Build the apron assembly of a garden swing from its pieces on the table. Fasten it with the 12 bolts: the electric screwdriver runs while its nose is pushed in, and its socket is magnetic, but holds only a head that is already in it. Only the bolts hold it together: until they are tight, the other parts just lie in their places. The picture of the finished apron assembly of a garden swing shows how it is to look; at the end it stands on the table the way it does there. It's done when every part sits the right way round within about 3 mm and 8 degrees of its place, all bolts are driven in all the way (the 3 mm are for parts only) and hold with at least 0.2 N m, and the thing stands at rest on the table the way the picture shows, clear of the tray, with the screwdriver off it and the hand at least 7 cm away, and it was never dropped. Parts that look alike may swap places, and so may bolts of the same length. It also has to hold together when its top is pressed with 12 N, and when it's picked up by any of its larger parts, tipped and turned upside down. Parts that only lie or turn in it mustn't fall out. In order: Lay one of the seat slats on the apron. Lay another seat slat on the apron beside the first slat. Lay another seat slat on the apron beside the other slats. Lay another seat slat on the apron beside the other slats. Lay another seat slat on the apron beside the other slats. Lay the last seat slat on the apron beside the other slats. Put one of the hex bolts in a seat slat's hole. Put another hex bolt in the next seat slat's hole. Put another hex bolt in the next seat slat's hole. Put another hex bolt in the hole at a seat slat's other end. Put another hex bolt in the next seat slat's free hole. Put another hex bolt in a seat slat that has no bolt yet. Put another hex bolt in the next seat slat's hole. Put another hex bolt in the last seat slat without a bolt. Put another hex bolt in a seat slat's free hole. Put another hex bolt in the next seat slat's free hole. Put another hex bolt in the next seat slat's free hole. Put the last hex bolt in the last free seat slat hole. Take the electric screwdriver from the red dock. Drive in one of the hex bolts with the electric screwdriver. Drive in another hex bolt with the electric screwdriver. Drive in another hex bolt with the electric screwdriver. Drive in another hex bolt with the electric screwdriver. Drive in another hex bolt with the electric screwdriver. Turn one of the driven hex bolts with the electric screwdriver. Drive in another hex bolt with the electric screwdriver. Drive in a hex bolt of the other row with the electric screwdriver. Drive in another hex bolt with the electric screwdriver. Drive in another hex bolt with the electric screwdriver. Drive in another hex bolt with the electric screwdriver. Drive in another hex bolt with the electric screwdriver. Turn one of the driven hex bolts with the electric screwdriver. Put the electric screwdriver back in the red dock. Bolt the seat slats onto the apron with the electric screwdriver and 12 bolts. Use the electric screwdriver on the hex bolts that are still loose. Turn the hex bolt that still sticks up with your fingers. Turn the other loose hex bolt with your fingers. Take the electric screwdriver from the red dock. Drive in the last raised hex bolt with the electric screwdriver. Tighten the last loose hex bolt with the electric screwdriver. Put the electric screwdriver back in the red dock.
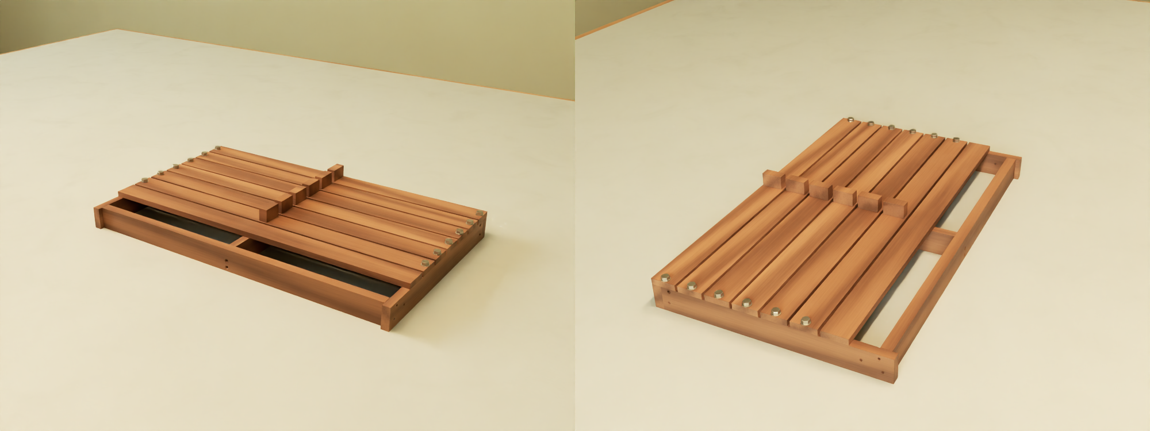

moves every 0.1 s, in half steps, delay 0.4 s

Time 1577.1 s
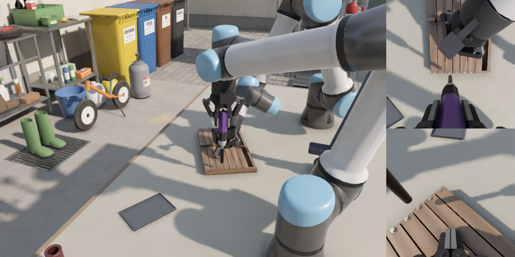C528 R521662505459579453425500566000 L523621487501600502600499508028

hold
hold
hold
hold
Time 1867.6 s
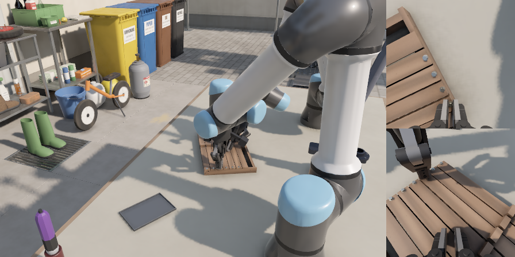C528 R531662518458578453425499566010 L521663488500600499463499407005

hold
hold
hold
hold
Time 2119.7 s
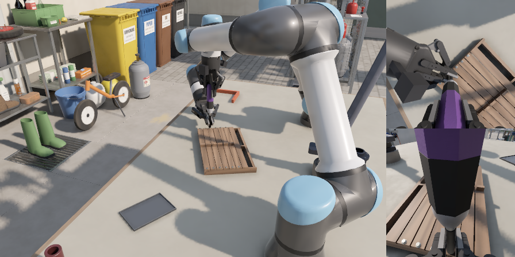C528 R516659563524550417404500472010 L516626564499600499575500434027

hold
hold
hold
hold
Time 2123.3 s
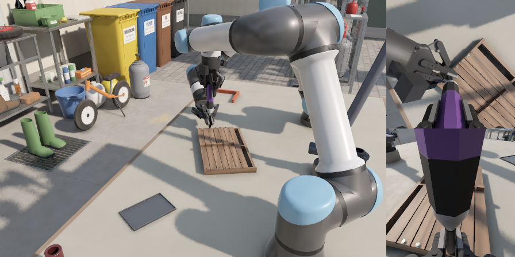C528 R516659563524550417404500472010 L516626564499600499575500434027

hold
hold
hold
hold
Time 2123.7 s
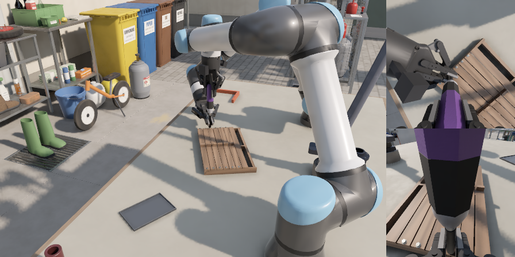C528 R516659563524550417404500472025 L516626564499600499575500434027

hold
hold
hold
hold
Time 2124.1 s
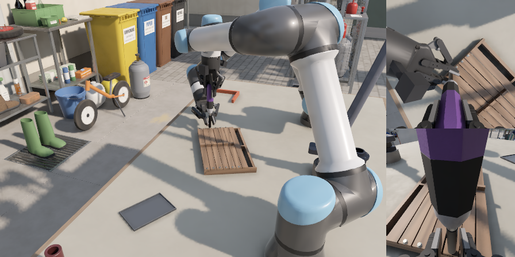C528 R516659564524551417404500472023 L515626564499600499575500434027

hold
hold
hold
hold
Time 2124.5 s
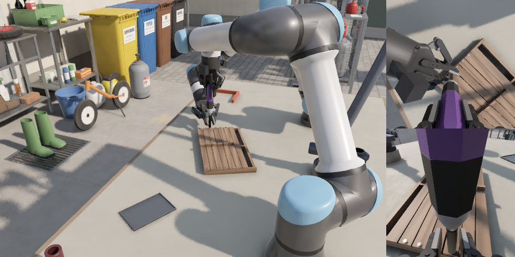C528 R516659564524551417404500472023 L515626564499600499575500434027

hold
hold
hold
hold
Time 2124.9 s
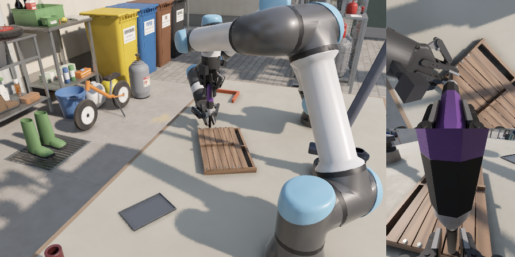C528 R516659564524551417404500472023 L515626564499600499575500434027

hold
hold
hold
hold
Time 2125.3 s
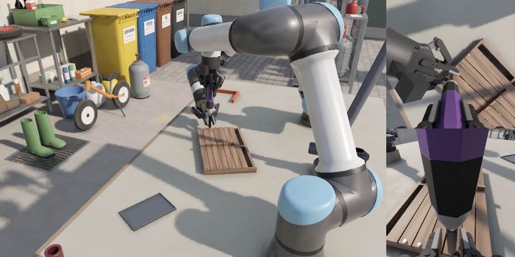C528 R516659564524551417404500472023 L515626564499600499575500434027

hold
hold
hold
hold
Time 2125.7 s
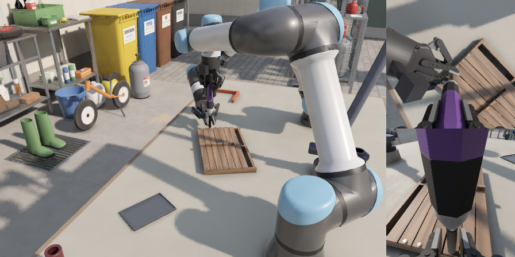C528 R516659564524551417404500472023 L515626564499600499575500434027

hold
hold
hold
hold
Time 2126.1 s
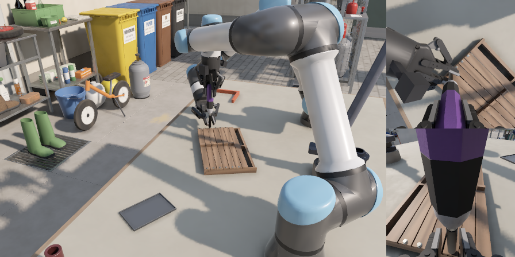C528 R516659564524551417404500472023 L515626564499600499575500434027

L500502500
L500500500
L500498500
L500498500
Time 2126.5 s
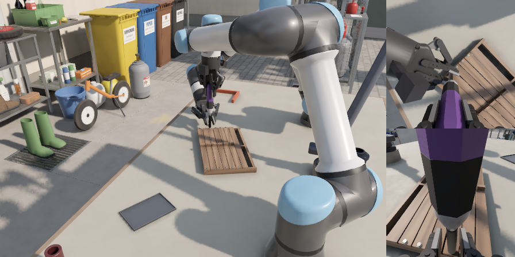C528 R516659564524551417404500472023 L515626564499600499575500434027

L500496500
L500494500
L500492500
hold
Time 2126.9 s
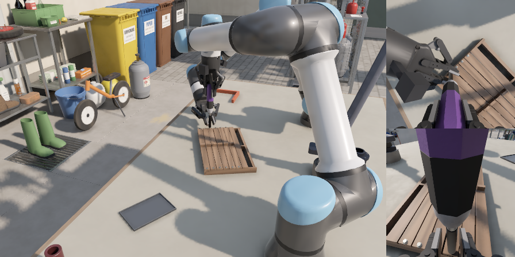C528 R516659564524551417404500472023 L515626564499600499575500434027

hold
hold
hold
hold
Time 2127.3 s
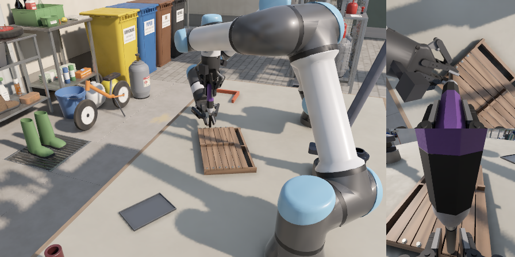C528 R516659564524551417404500472023 L516625563499600500575500434027

hold
hold
hold
hold
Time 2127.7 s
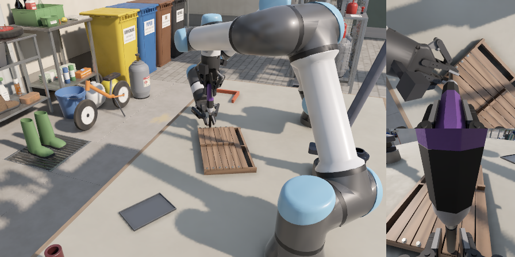C528 R516659564524551417404500472023 L516625563499600500575500434027

hold
hold
hold
hold
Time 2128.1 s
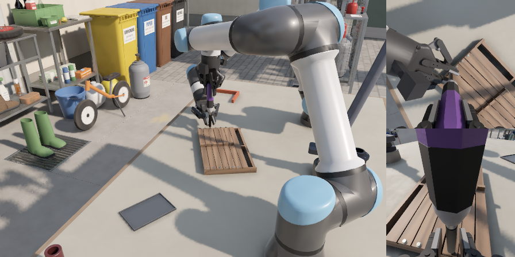C528 R516659564524551417404500472023 L516625564499600500575500434027

hold
hold
hold
hold
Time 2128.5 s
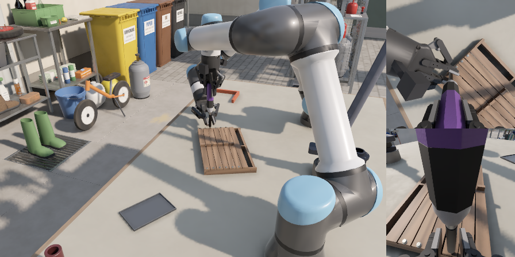C528 R516659564524551417404500472023 L516625564499600500575500434027

hold
hold
hold
hold
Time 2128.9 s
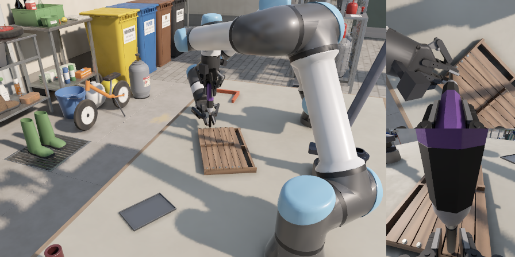C528 R516659564524551417404500472023 L516625564499600500575500434027

hold
hold
hold
hold
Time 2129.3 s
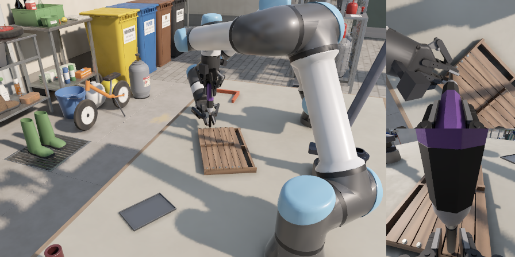C528 R516659564524551417404500472023 L516625564499600500575500434027

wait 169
R498500501
R498500505 L500494500
R498500513 L498490501
R495500521 L498484501
R492496527 L499480498
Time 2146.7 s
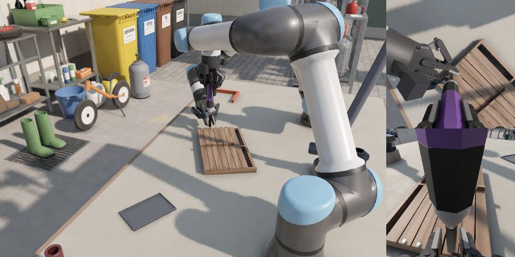C528 R516659564524551417404500472023 L516625564499600500575500434027

R487492535 L501474497
R485490535 L502470499
R487488535 L501468502
R490484533 L501470502
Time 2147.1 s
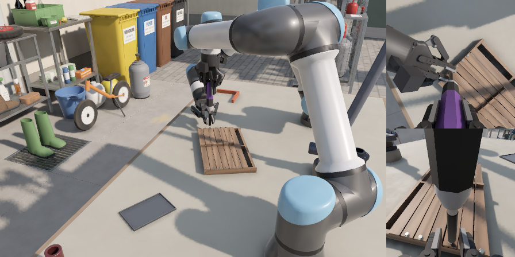C528 R515658568524551417404500472023 L515622564499600500575500434027

R494482526 L500476500
R495484521 L500482500
R497490511
hold
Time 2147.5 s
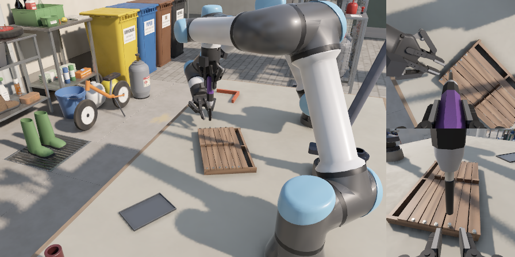C528 R512656575524551417404500472023 L516616564499600500575501434027

hold
hold
hold
hold
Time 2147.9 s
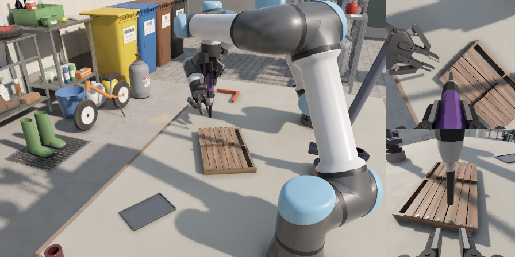C528 R511653578524551417404500472023 L516614564499600500575500434027

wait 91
R502488499503500501500 L497488490
R502468499508502502500 L494472472
R501462497516506505500 L485462444500498500500
R502478492527510508500 L477468417500494500500
R505492484534510509500 L473476401500490500500
R506498481536510508491 L473482396500490500500
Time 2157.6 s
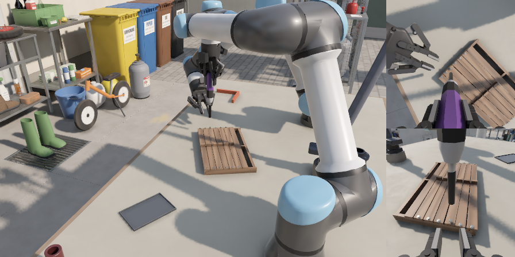C528 R512650578523553418404500473023 L515611561499600500575501434027

R506502481536512508500 L471488397497490499500
R506502481536512508500 L469492398497490499500
R506502478538512507500 L469498398497490499500
R506504478538512507500 L469500398498490501500
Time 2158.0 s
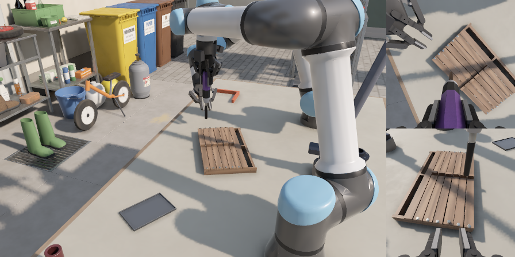C528 R512647575515571431402501480019 L509606541499600501579501438027

R506504478537512505500 L468500396498488501500
R506504478536512503500 L470500396500488500500
R507504480539512504500 L472504395500490500500
R508506482538512502500 L473506396498490501500
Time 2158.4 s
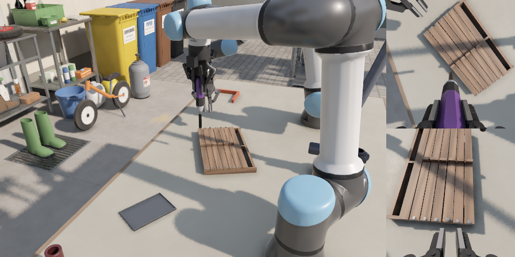C528 R513648571506587452401501489014 L503605519500600500583500444027

R508506482538510502500 L473510401497490499500
R507510483537510500500 L475516409497492499500
R504522486530510500500 L481516424
R501534490518506499500 L484510442498498501500
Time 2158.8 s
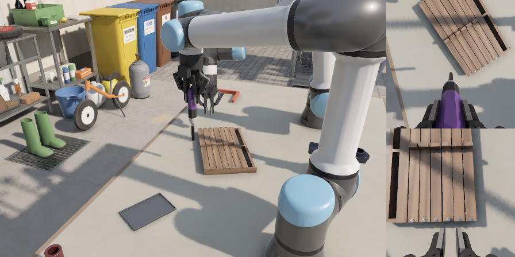C528 R515649567501597477400501498014 L496607496500600501587501451027

R501530493509502500500 L490504465
R501514497
R502502499
hold
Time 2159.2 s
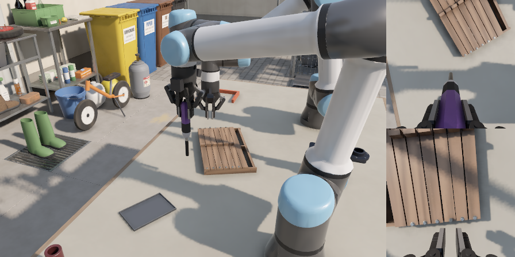C528 R516654564500600498400501504014 L492610479500600501589500455027

hold
L500498500
hold
hold
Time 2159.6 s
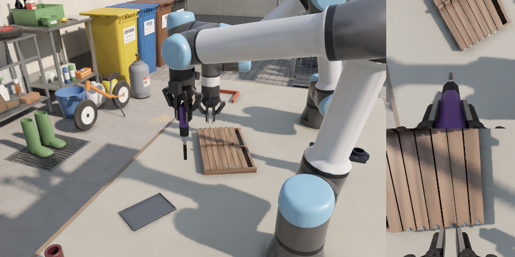C528 R516655563500600499400500504014 L492610477500600500589500455027

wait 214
R500502500500502500496
R498510501502504499500
R498518501502506499500
R498520501500508500500
R500516500500508500500
R500514500500506500500
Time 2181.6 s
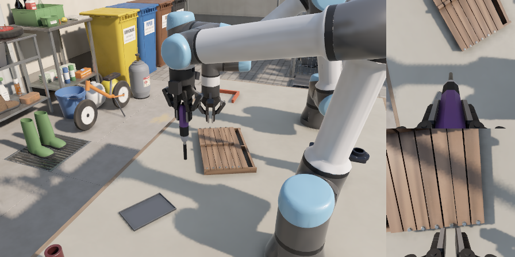C528 R516656563500600499400501505009 L492610477500600500589500455027

R500512500500504500500
R500510500
R500506500
hold
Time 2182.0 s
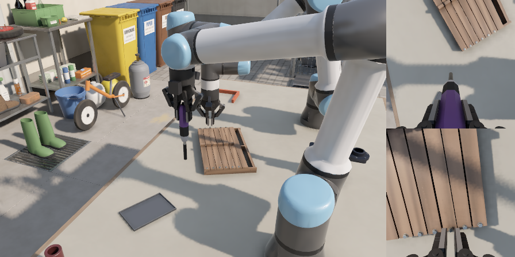C528 R516660563501600500401501511009 L492610477500600500589500455027

hold
hold
hold
hold
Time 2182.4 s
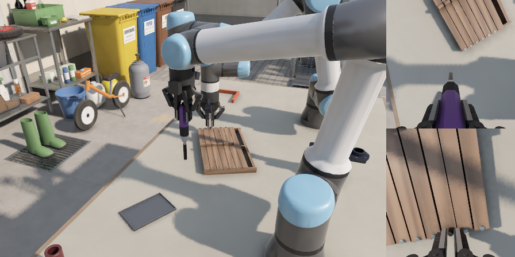C528 R516661564501600500401501512009 L492610477500600500589500455027

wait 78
R500502500
R500504500
hold
R500502500500500500491
hold
hold
hold
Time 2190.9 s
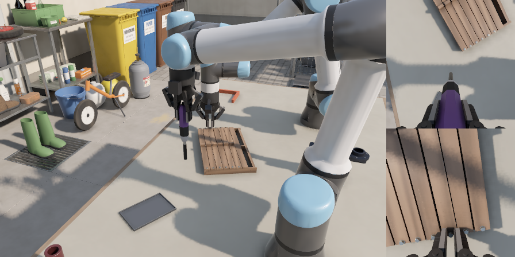C528 R516662564501600500401501512009 L492610477500600500589500455027

hold
hold
hold
hold
